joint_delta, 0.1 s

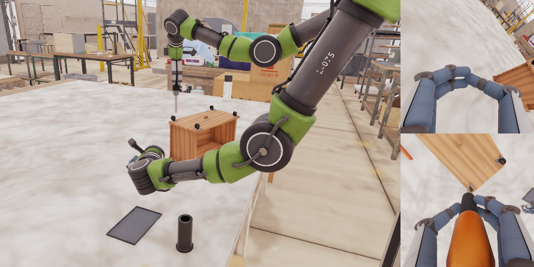R joints -8 52 58 -33 -86 -129, 774 -179 346, -2 -1 -100, -68 73 0, 19, tips 0 -18 144, 12 19 146, -12 18 146. L joints 8 17 51 99 -68 17, 699 131 129, 82 -40 -42, -17 -86 49, 0, tips 0 4 129, 12 -3 130, -12 -5 131. Torso joints 716. Base. Camera 69 776 565, 48 -80 -35, -85 -53 4

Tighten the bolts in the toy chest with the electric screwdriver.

R503510451499534520485t500520491i500483494m500483493 L500502496501499497500t500500500i500501499m500501500 B500500500
